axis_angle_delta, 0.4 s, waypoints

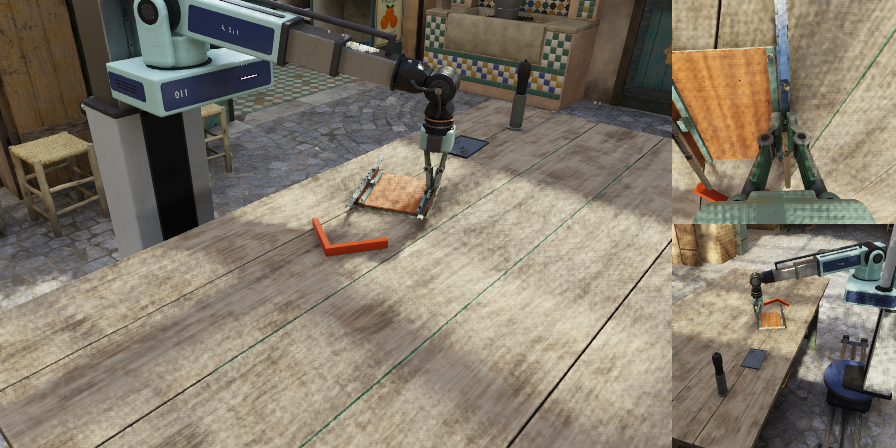R 648 268 52, -1 1 -100, 91 41 0, 6. Base. Camera 1292 -750 610, -60 63 -50, 73 68 0

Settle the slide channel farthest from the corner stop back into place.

position: 0.1 0.0 -0.1; rotation: 0.75 -0.65 0.14 0.1; gripper: 0.8
base: 0.0 0.0 0.0
